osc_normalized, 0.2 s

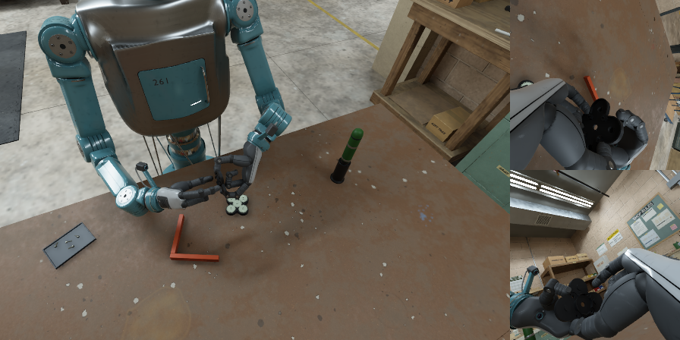R 508 -21 189, 0 100 1, 85 0 53, 38, tips 16 11 125, 16 82 126, 7 44 71. L 506 -7 189, 0 -100 0, -53 0 85, 30, tips 16 -16 109, 15 -78 110, 7 -45 64. Base. Camera 893 -102 744, -54 28 -79, 43 90 3

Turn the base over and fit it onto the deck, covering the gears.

[-0.004, 0.049, 0.000, -0.007, 0.001, -0.001, 0.14, -0.006, -0.028, 0.000, -0.006, 0.022, 0.000, 0.000, 0.000, 0.022, 0.000, 0.000, 0.000, 0.000, 0.000, 0.000, 0.67, 0.000, 0.000, 0.000, 0.000, 0.000, 0.000, 0.000, 0.000, 0.000, 0.000, 0.000, 0.000]
